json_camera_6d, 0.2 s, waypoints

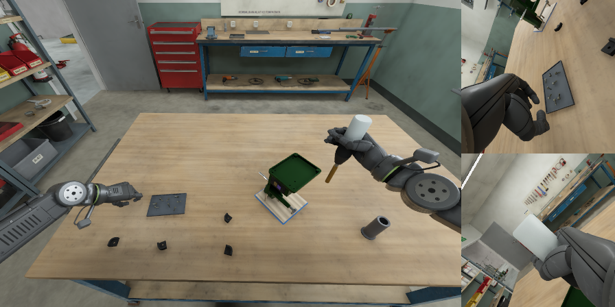R 250 -45 447, -91 -29 30, 42 -64 65, 0, tips 15 43 98, 17 46 104, 4 38 100, -10 43 103, -24 63 92. L -354 174 648, -9 52 85, -88 35 -31, 6, tips 15 -26 90, 15 -53 92, 5 -37 63, -8 -34 56, -18 -33 50. Base. Camera 675, 0 -72 -69
{"right": {"position": [0.250, -0.045, 0.447], "rotation": [-0.004, -0.715, -0.700, 0.417, -0.637, 0.648], "gripper": 0.000, "thumb": [0.015, 0.043, 0.098], "index": [0.017, 0.046, 0.104], "middle": [0.004, 0.038, 0.100], "ring": [-0.010, 0.043, 0.103], "little": [-0.024, 0.063, 0.092]}, "left": {"position": [-0.354, 0.174, 0.648], "rotation": [0.459, 0.779, -0.427, -0.884, 0.352, -0.307], "gripper": 0.006, "thumb": [0.015, -0.026, 0.090], "index": [0.015, -0.053, 0.092], "middle": [0.005, -0.037, 0.063], "ring": [-0.008, -0.034, 0.056], "little": [-0.018, -0.033, 0.050]}, "base": [0.000, 0.000, 0.000]}

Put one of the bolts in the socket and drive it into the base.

{"right": {"position": [0.249, -0.046, 0.447], "rotation": [-0.008, -0.715, -0.699, 0.417, -0.638, 0.648], "gripper": 0.000, "thumb": [0.023, 0.071, 0.074], "index": [0.016, 0.020, 0.089], "middle": [0.004, 0.037, 0.099], "ring": [-0.010, 0.043, 0.103], "little": [-0.023, 0.062, 0.092]}, "left": {"position": [-0.349, 0.177, 0.664], "rotation": [0.630, 0.671, -0.391, -0.771, 0.480, -0.417], "gripper": 0.006, "thumb": [0.015, -0.025, 0.090], "index": [0.015, -0.053, 0.092], "middle": [0.005, -0.037, 0.063], "ring": [-0.008, -0.034, 0.056], "little": [-0.018, -0.033, 0.051]}, "base": [0.000, 0.000, 0.000]}
